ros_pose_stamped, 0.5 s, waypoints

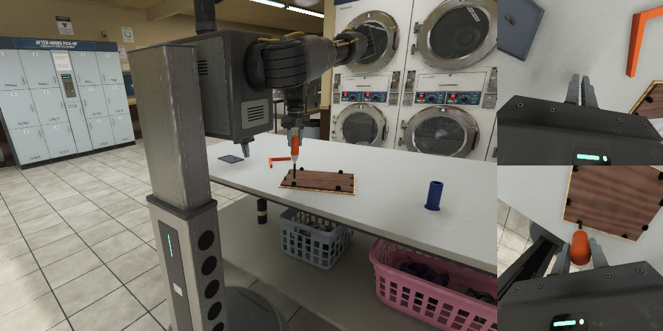R 424 -71 206, 0 1 -100, 77 -64 -1, 34. L 536 312 63, 0 -18 -98, 24 -95 18, 6. Base. Camera -520 -654 492, 70 63 -32, 66 -75 -5
right_pose: {position: {x: 0.4239, y: -0.0711, z: 0.2063}, orientation: {x: -0.906, y: -0.423, z: -0.001, w: 0.005}}
right_gripper: {position: 0.0339}
left_pose: {position: {x: 0.5360, y: 0.3123, z: 0.0626}, orientation: {x: 0.988, y: 0.121, z: -0.012, w: 0.092}}
left_gripper: {position: 0.0063}
base: {forward: 0.0000, left: 0.0000, turn_left: 0.000}

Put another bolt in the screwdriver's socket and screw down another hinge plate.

right_pose: {position: {x: 0.4237, y: -0.0708, z: 0.2072}, orientation: {x: -0.906, y: -0.423, z: -0.001, w: 0.004}}
right_gripper: {position: 0.0242}
left_pose: {position: {x: 0.5605, y: 0.4319, z: 0.0500}, orientation: {x: 0.913, y: 0.407, z: -0.002, w: 0.004}}
left_gripper: {position: 0.0082}
base: {forward: 0.0001, left: 0.0000, turn_left: 0.000}
